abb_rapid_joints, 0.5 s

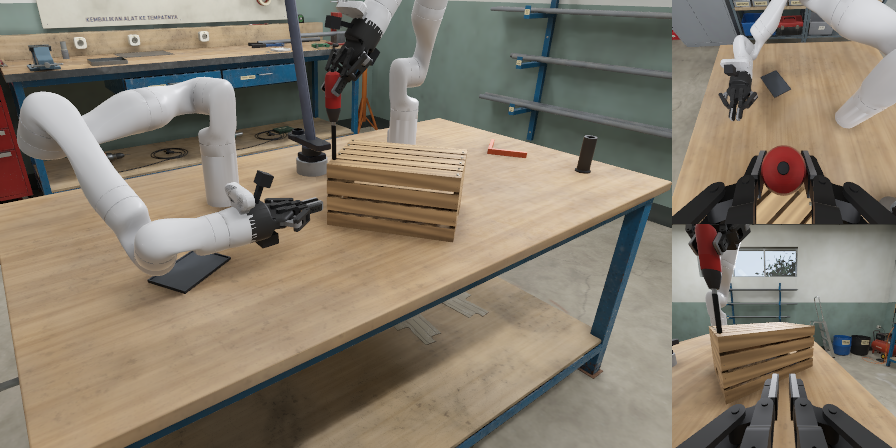R joints -65 88 -56 87 -16 73 126, 481 -312 133, 0 100 0, 100 0 0, 11. L joints 10 22 -50 94 -9 42 -135, 336 -148 340, -3 -61 -79, -100 4 0, 37. Camera 1245 -787 534, -73 52 -44, 58 82 0
T_ROB_R: MoveAbsJ [-64.6,88.4,-55.7,86.9,-15.8,73.0,125.9], vmax, fine, tool0;
T_ROB_R: g_MoveTo 11.0;
T_ROB_L: MoveAbsJ [9.8,22.3,-50.2,93.6,-8.8,41.6,-135.5], vmax, fine, tool0;
T_ROB_L: g_MoveTo 36.8;

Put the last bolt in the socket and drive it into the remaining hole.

T_ROB_L: MoveAbsJ [9.2,22.7,-50.5,95.0,-9.1,39.9,-134.5], vmax, fine, tool0;
T_ROB_L: g_MoveTo 27.1;
